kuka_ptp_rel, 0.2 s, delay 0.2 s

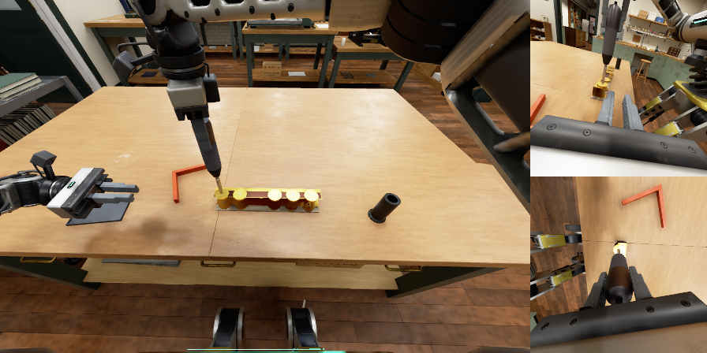R joints 115 -11 -103 64 -60 86 -33, 421 123 254, 0 0 -100, 97 25 0, 37. L joints 66 79 -99 81 -2 83 -123, 365 315 140, 3 -99 -10, -100 -3 0, 16. Torso joints 360. Base. Head 0 48. Camera 119 0 471, 67 0 -74, 0 -100 0

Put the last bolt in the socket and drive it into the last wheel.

R: PTP_REL {A1 0.14, A2 0.53, A3 0.01, A4 0.91, A5 -0.01, A6 -0.19, A7 0.31}
R: GRIP(26.8)
